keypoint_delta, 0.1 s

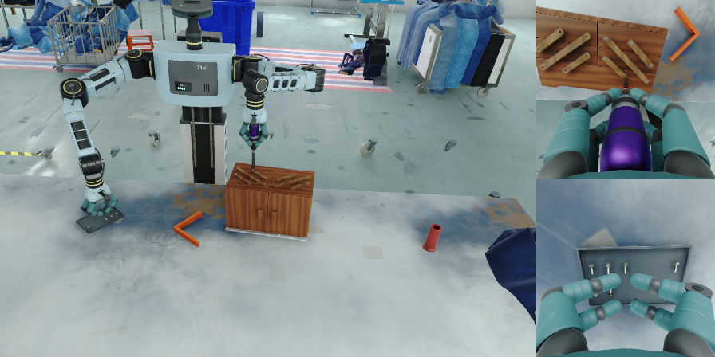R -585 1052 1281, 3 100 -2, -68 0 -73, 10, tips 19 -13 109, 19 13 109, -19 13 109, -19 -13 109. L -17 744 1347, 1 100 1, -100 1 1, 9, tips 18 12 129, 19 -13 130, -19 -6 129, -19 6 130. Base. Camera 1832, 3 56 83, 100 -5 0

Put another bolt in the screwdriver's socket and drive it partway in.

R500500501499499500499499500t500500500i500500500m500500500r500500500 L501480505508501499491501499t498474484i506541465m508523485r507473481 B500500500
